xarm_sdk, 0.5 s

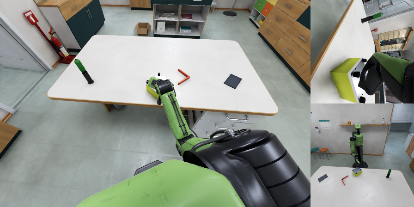R 586 -238 877, 38 -54 -75, 82 57 0, 0, tips 18 40 106, 19 54 107, 6 44 69, -10 41 61. Base. Head -22 56. Camera 116 -27 1435, 52 -21 -83, -38 -93 0
arm.set_servo_cartesian([586.5, -238.0, 877.2, -179.9, 41.3, 124.9])
arm.set_gripper_position(0)
arm.move_thumb(17.8, 40.4, 105.8)
arm.move_index(18.9, 53.6, 107.3)
arm.move_middle(6.3, 43.7, 69.2)
arm.move_ring(-9.7, 40.8, 61.2)
base.move(0.0, 0.0, 0.0)
head.move(-22.1, 56.0)

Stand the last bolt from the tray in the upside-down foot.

arm.set_servo_cartesian([592.2, -241.0, 875.3, -180.3, 44.9, 126.8])
arm.move_thumb(18.0, 40.2, 105.4)
arm.move_index(19.0, 52.8, 106.4)
arm.move_middle(6.3, 43.8, 69.5)
arm.move_ring(-9.7, 40.8, 61.3)
head.move(-22.0, 55.8)
